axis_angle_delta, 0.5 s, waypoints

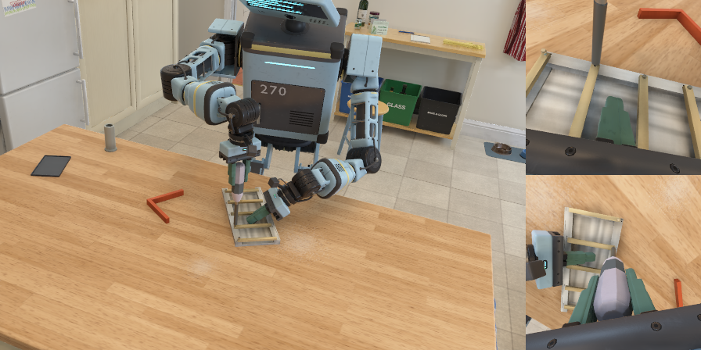R 573 -86 949, 0 0 -100, 69 -73 0, 33. L 522 -45 779, 27 -74 -61, -94 -34 0, 0. Base. Camera 1815 101 1665, -87 -8 -48, -14 99 8

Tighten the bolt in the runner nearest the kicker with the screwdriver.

right position: 0.0 0.0 -0.6; gripper: 0.0
left position: -0.1 0.1 -0.5; rotation: 0.80 0.59 -0.09 0.7
base: 0.0 0.0 0.0
